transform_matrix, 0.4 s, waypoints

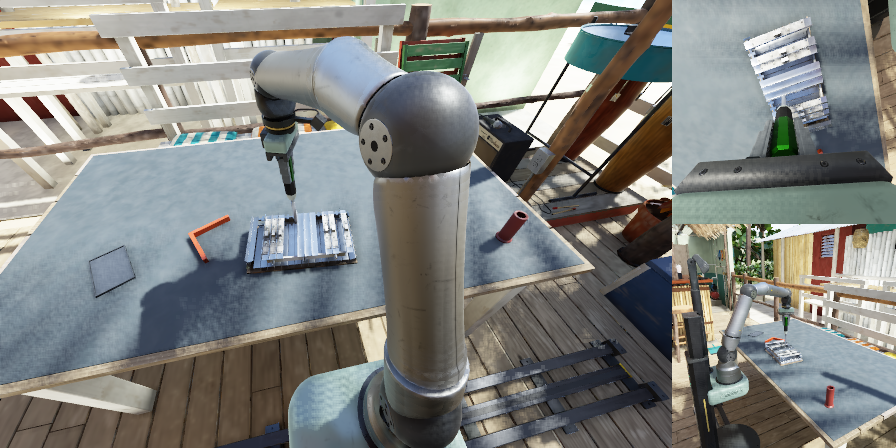R 537 147 248, 0 0 -100, -95 32 0, 27. Base. Camera 10 134 630, 66 -14 -74, -20 -98 0
matrix: -0.318 -0.948 -0.003 0.537 -0.948 0.318 0.002 0.147 -0.001 0.004 -1.000 0.248; gripper: 0.027
base: 0.000 0.000 0.000

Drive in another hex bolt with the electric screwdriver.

matrix: -0.317 -0.948 0.009 0.542 -0.948 0.317 0.001 0.201 -0.004 -0.008 -1.000 0.242; gripper: 0.000
